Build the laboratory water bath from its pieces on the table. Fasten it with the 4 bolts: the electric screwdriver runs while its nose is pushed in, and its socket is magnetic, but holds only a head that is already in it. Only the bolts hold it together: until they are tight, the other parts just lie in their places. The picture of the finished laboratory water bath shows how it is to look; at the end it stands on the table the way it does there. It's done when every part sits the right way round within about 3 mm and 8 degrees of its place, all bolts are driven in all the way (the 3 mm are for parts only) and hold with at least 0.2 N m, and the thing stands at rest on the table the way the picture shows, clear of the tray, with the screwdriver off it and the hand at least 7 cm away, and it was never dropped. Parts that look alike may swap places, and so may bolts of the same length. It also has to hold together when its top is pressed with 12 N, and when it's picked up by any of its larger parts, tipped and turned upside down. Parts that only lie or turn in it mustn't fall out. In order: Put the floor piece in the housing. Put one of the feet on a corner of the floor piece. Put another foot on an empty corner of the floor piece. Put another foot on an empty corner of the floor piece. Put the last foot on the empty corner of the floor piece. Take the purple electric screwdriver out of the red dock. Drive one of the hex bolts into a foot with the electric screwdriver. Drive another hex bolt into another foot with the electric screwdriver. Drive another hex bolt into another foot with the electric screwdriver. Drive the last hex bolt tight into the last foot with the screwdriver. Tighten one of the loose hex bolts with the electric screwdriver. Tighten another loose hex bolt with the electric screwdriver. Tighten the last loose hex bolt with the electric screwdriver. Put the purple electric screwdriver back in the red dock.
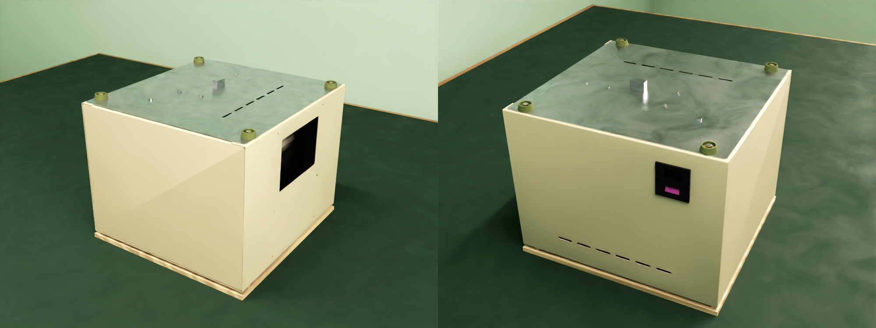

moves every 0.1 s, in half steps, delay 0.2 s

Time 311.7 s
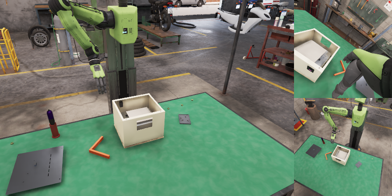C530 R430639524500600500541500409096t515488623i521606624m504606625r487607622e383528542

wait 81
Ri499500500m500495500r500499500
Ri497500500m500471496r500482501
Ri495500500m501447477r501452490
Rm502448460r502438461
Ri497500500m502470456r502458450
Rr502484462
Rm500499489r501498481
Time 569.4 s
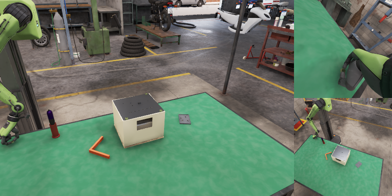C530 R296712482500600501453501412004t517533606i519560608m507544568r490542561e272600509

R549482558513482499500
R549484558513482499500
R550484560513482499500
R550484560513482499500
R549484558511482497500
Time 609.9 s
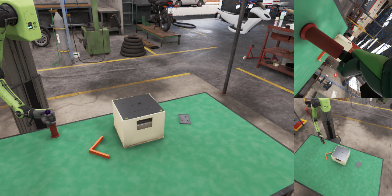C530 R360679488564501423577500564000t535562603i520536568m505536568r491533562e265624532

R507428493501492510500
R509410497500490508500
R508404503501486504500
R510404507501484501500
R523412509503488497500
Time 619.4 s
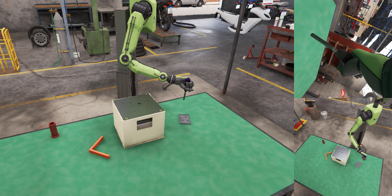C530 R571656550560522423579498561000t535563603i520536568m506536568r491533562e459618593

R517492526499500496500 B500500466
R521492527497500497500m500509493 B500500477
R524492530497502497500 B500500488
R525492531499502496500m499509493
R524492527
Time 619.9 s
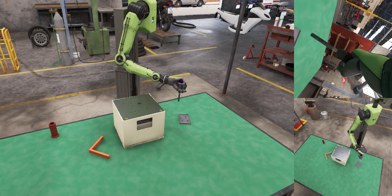C530 R562655547550519416586497551000t535563603i520536568m506536568r491533562e454622603

R515494519
R506496509500500500500
hold
hold
hold
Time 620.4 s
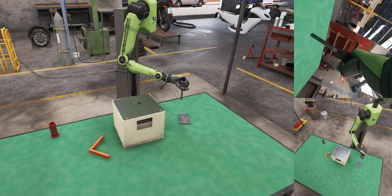C530 R566653551550517415587496550000t535563603i520536568m505536568r491533562e457624607

hold
hold
R499500501m500509494
R500498500
R500498500
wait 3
Rm500509493
hold
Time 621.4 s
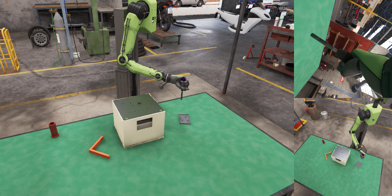C530 R566653551550517415586495550000t535563603i520536568m505536568r491533562e457624607

hold
R501502501501500501500
R517520497501506513500
R535542493501510524500
R545552492501510530500
R545554495503508534500
R542552498504504535500
R538548499505502537500
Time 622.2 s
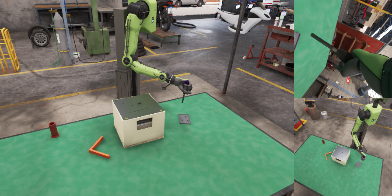C530 R572662549542524413589508545000t535563603i520537568m505536568r491533562e467626609

R537546503505498537500
R537544506505496537500
R535542510507494535500
R534536509507492535500
R528536512507492535500
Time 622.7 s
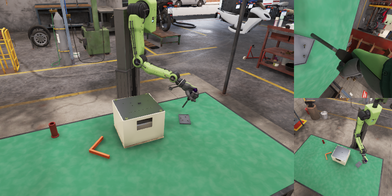C530 R583676548531538413581536545000t535563603i520537568m505536568r491533562e487627609

R525534512507490533500
R521536516507488533500
R518534519508486531500
R511532520508488528500
R507528518507490521500
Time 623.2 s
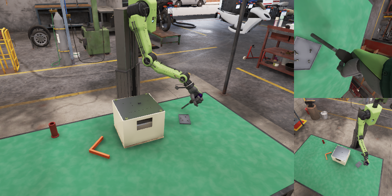C530 R590688550524552418559559555000t535563603i520537568m505536568r491533562e507621605

R503516514504494513500
hold
hold
hold
hold
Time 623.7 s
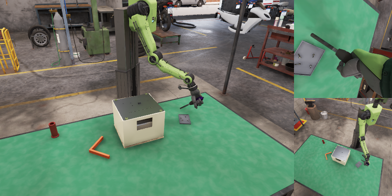C530 R591693553521558421547564560000t535563603i520537568m505536568r491533562e513619604

hold
Ri500510489
hold
hold
hold
hold
hold
hold
hold
hold
hold
hold
Ri501510490
hold
Rm501509493
hold
hold
hold
Rm500509493
hold
hold
hold
Rm499509493
hold
hold
hold
hold
Rm500509494
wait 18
Rm501509493
hold
hold
hold
Rm500509493
Ri500510490
hold
hold
Rm499509493
hold
hold
hold
Rr500509490
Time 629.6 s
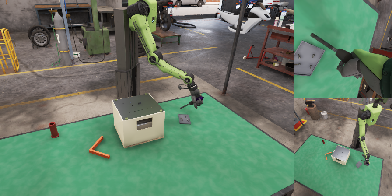C530 R591693553521558421548564560000t535563603i520537568m505536568r491533562e513619604

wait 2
R501494499500500497500
R504480482497506489500
R505466465495512480500i501510490
R500460460492514474500m501509494
R496462462492512472500
R492466463492512469500
R489468466492510469500
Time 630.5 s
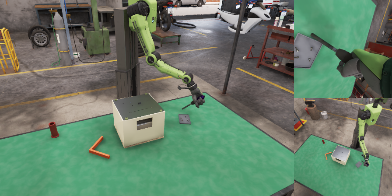C530 R592687546523551417560559554000t535563603i520537568m505536568r491533562e508620603

R483470469492508469500r499509490
R482472473490506467500
R479472473490504467500m499509493
R475472474492502466500
R468474476492500466500
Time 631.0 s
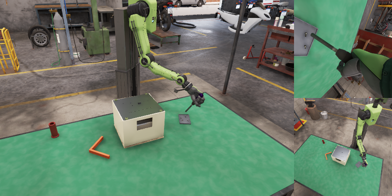C530 R588677536529535411581540542000t535563603i520537568m506536568r491533562e495624601

R462482478492498469500
R452500483495498474500
R449516491497498480500
R455522497497498489500
R469520500499498496500
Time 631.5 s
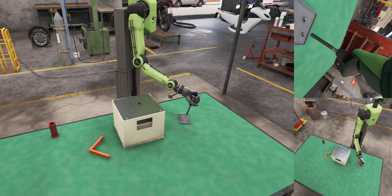C530 R579673530536520409589520540000t535563603i520537568m505536568r491533562e485624598

R484510501
Rr499509490
hold
hold
hold
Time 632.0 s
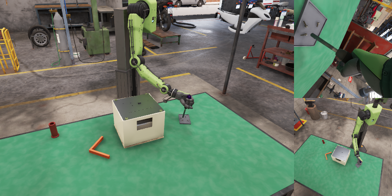C530 R572677530538517409590516541000t535563603i520537568m505536568r491533562e480624598

hold
Rm500509494
hold
hold
hold
hold
hold
hold
hold
hold
hold
hold
hold
Rm501509493
hold
hold
hold
hold
Rm500509493
hold
Rm499509494
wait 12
Rm500509493
Rr499510491
hold
R500500500
R497506491503502500500
R496512487
R497512491
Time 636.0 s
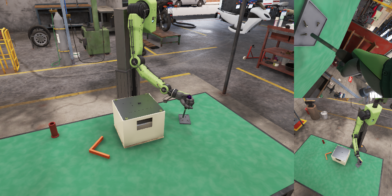C530 R572677529538517409590516540000t535563603i520537568m505536568r491533562e481624597

R499510499
R500508500
R500506500
R501502499
R500502497501500501500
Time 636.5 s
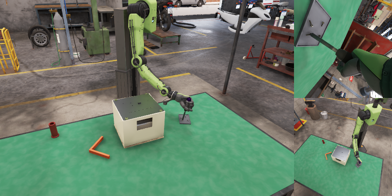C530 R571680527537517409591515540000t535563603i520537568m505536568r491533562e484623596

R497500491501502501500
R494500486r499509490
R492500483501502499500
R493500482
R494500483500502500500
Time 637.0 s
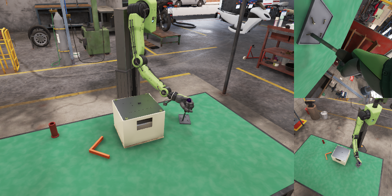C530 R570681524536518408591515538000t535563603i520537568m505536568r491533562e485623594

R493500484
R493500487
R496500490
R494500494
R489500497
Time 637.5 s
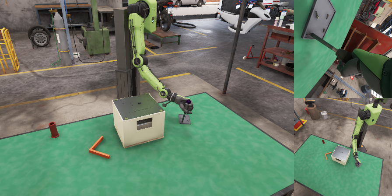C530 R569681520534518408592515537000t535563603i520537568m505536568r491533562e486622593

R489500497501500501500
R492498497
R493498501m500509494
R494500508499498501500
R494500511
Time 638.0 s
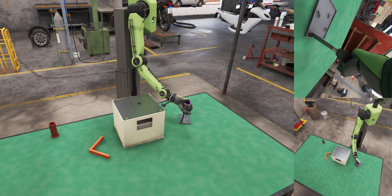C530 R567681519534518408592515537000t535563603i520537568m505536568r491533562e485622592

R493500510i500510489
R491500508
R493498507
R494498506500498500500
hold
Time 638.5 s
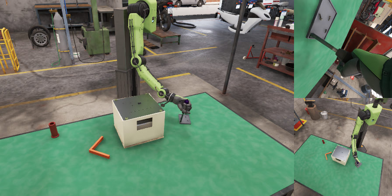C530 R566681520535518408591515538000t535563603i520537568m506536568r491533562e483622592

R494500506
R493500504
Rr499510491
R494500503
R496498504
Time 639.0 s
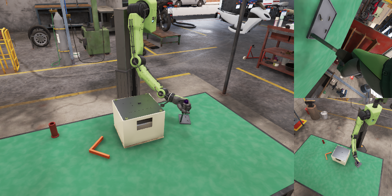C530 R565681520535518408592514538000t535563603i520537568m506536568r491533562e482622592

R497496506i501510489
R496492507m500509493
R497488508
R499484507
R501484504
R501490501500498500500
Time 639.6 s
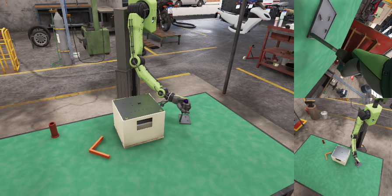C530 R565679521535518408591515538000t535563603i520537568m506536568r491533562e479622593

R500496503
hold
hold
hold
hold
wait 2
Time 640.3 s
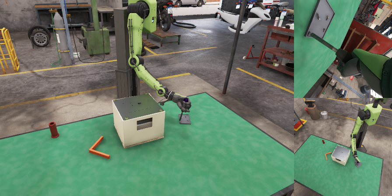C530 R565678521536517408591515539000t535563603i520537568m506536568r491533562e479622593

hold
hold
hold
Ri501510490
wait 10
Rr500510490
hold
Rm500509494
hold
hold
hold
R501490501r499510490
R509468497499498499500
R517448492496498499500
R530434482492498497500
R537432472486498497500
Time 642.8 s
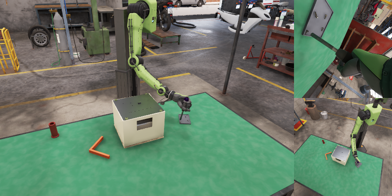C530 R566675521536517408591515539000t535563603i520537568m506536568r491533562e478622593

R537442469483498500500
R528460475486500503500
R514478486493500501500r498510490
hold
hold
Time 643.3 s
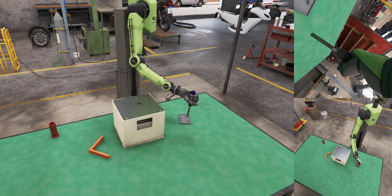C530 R575659513538504407591519538000t535563603i520537568m506536568r491533562e481620588

hold
hold
R500498503m499509493 B500500503
R508498509 B500500511
R524498521499498499500r499510490 B500500524
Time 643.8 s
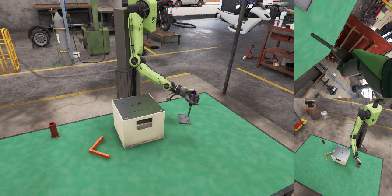C530 R575658513538504408591519538000t535563603i520537568m506536568r490533562e481620588

R542498537 B500500537
R552498544500498500500 B500500547
R551496546500498500500m500509493 B500500556
R541498544500498500500r500510490 B500500564
R532498541500498500500 B500500570
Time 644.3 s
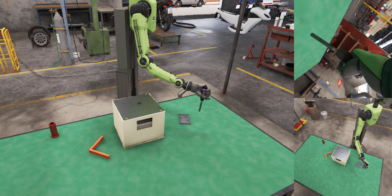C530 R602658534551503414584519550000t535563603i520537568m505536568r490533562e495622593

R525500537500498500500 B500500575
R518498530500498500500 B500500576
R510498521m500509494 B500500576
B500500573
R493498499r499510491 B500500569
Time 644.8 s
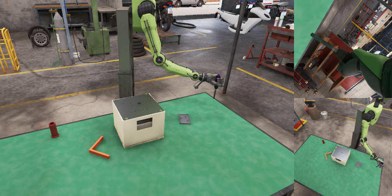C530 R640658583573502432566519572000t535563603i520537568m505536567r491533562e521622607

R489498486 B500500562
R487498473 B500500554
R485498462501502501500 B500500544
R485498453 B500500534
R485498445501502501500 B500500521
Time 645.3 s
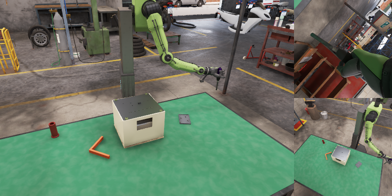C530 R655658620587502451548519586000t535563603i520537568m505536568r491533562e534622617

R485500436501502501500 B500500509
R484500435501502501500
R486500449501502501500
R492498469i500510490m501509494
R497498486
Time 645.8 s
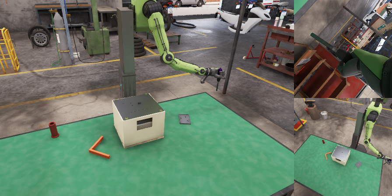C530 R654658612589503454545519587000t535563603i520537568m505536568r491533562e534621609

R499500496500500503500
hold
hold
Rm500509494
hold
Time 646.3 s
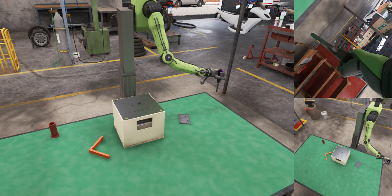C530 R653658610588504453545519587000t535563603i520537568m506536568r491533562e534620607

Rm499509493
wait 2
Rr498509491
hold
Rm500509494
hold
Ri501510489
Rr500510491
hold
R487506493494500503500
R469518477482498507500i501510490
R452528466472496508500
R445530461469494511500
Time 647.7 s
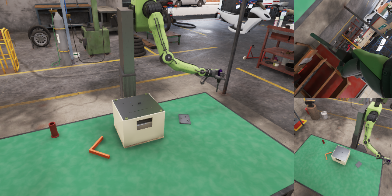C530 R652660608588503453545523586000t535563603i520537568m505536568r491533562e531620606

R442532459469494511500
R444532457467494512500
R444532460467494512500
R444532460469492514500
R441530460469492514500
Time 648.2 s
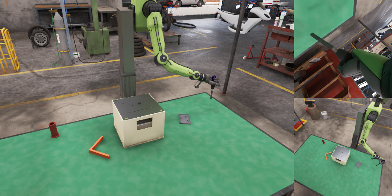C530 R637668597591499458537552577000t535563603i520537568m505536568r491533562e520619597

R440530459467492515500
R440528459470492515500
R440528459472492517500
R437530458470492518500
R434530458470490518500
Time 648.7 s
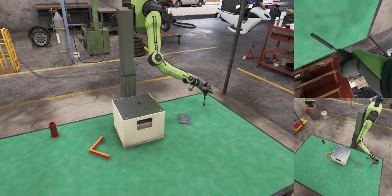C530 R621677586594499465523577560000t535563603i520537568m505536568r491533562e510615589

R430532457472490520500
R425534458473492521500
R421538460477494522500
R421544463480498522500r499509490
R427544471487500521500
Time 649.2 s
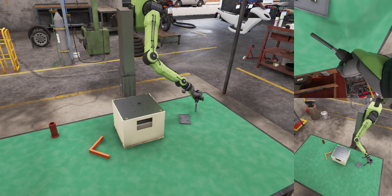C530 R603687575596508473503593538000t535563603i520537568m505536568r491533562e501611582

R435540483494504517500
R446534491498504513500
R460526497500504508500
R475516500501504507500
R487506501
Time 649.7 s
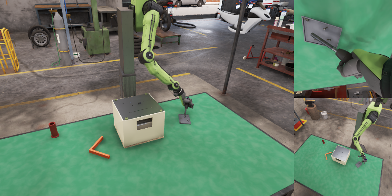C530 R585698568594519470490595530000t535563603i520537568m505536568r491533562e496611583

R494500503
Rr499510491
hold
hold
hold
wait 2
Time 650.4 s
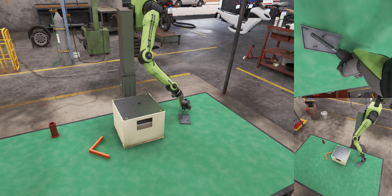C530 R583700568593521469489594531000t535563603i520537568m506536567r491533562e495611584

hold
hold
hold
Rm501509493
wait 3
Rm500509494
hold
hold
Rm499509494
R499506499499500501500
R499514493497498500500
R499514493
R497510497
R496508501
R496506501
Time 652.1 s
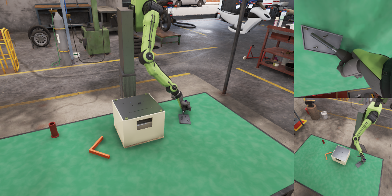C530 R583702567593520469489595529000t535563603i520537568m505536568r491533562e497612585

R497502500
hold
R497498500
R497498500
hold
hold
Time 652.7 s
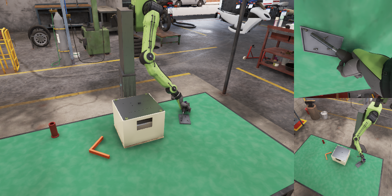C530 R583704566593520469489595529000t535563603i520537568m505536568r491533562e498613586

hold
hold
hold
hold
Rm500509493
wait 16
Rm501509494
hold
hold
Rm500509494
hold
R499498501500500500500
hold
hold
Rm499509494
hold
hold
hold
hold
hold
hold
hold
Rm500509493
hold
R494500500
R489500497501500501500
R487500496
R490500496
R494500494
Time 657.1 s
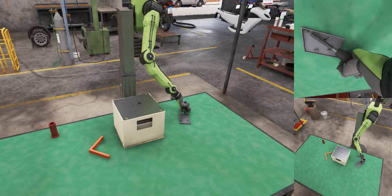C530 R582704566593520469489595529000t535563603i520537568m505536567r491533562e498613586

R496500496
R496500496
R496500496
R496500496
hold
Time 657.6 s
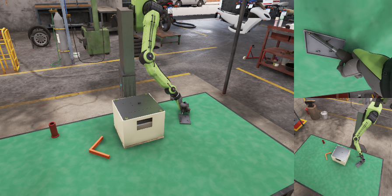C530 R581704564593520469489595529000t535563603i520537568m505536567r491533562e498613585

R497500497
R496500496
R496500493
R494500491
R493500490m501509494
